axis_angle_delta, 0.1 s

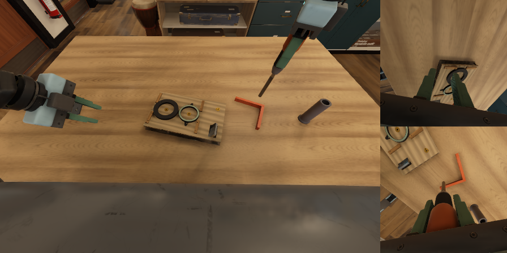R 532 -241 281, 1 1 -100, 86 -51 0, 37. L 426 284 173, 32 -31 -90, 92 -15 37, 30. Base. Camera 198 0 488, 51 1 -86, 1 -100 0

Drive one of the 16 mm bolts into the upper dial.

right position: 0.0 0.1 0.1; rotation: -0.73 -0.51 0.45 0.1; gripper: 0.0
left position: 0.0 0.0 0.0
base: 0.0 3.3 0.0
